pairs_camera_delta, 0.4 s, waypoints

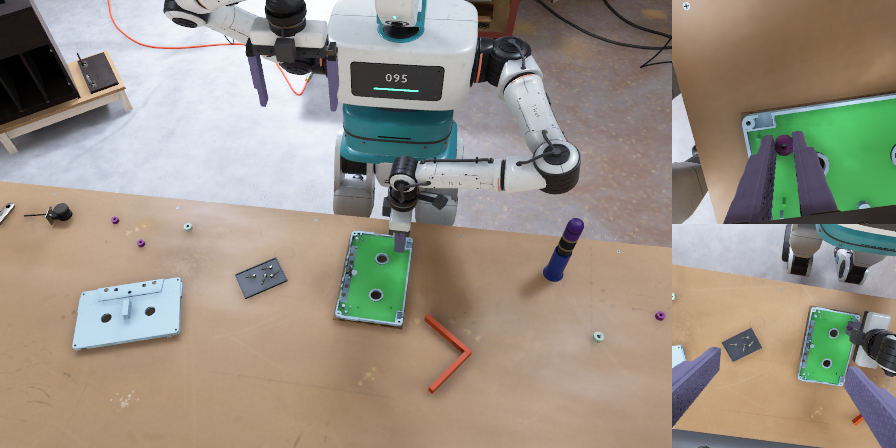R -73 -240 1094, 6 60 80, 99 10 -14, 128. L 160 49 1407, 5 60 80, -18 79 -58, 18. Base. Camera 1210, -5 -60 -80

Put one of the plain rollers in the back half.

R: position x=+0 y=+0 z=+0 | L: position x=+1 y=+1 z=+4 grip=-18 | base forward=+0 left=+0 turn_left=+0.0
